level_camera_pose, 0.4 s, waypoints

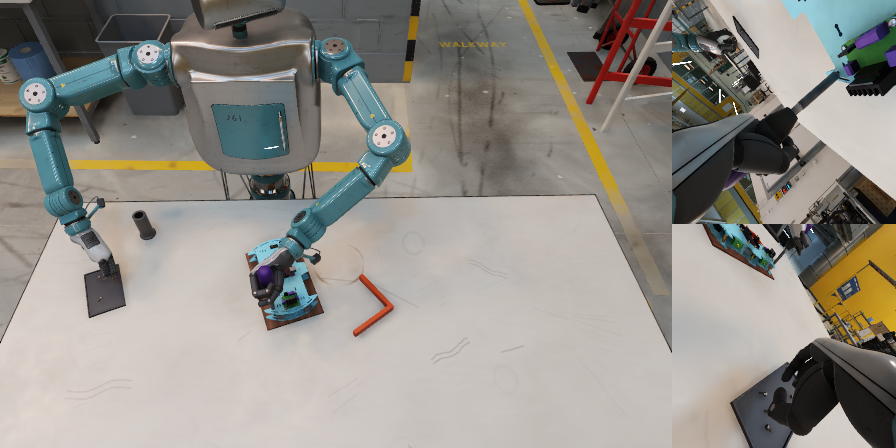R -639 1107 751, -5 99 -13, 69 -6 -72, 4, tips 18 33 107, 18 61 108, 7 44 74. L -171 981 566, 3 17 -99, 99 -15 0, 0, tips 36 -65 102, 20 -35 71, 6 -34 70. Base. Camera 1148, -1 77 64, 100 1 0
R340777438495599487569494428004t500500500i500500500m500500500 L457745391503517401599485500000t500500500i500500500m500500500 B500500500

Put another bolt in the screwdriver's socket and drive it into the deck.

Rm500500499 L457746392503517401599485500000t497493496i503489483m501491486
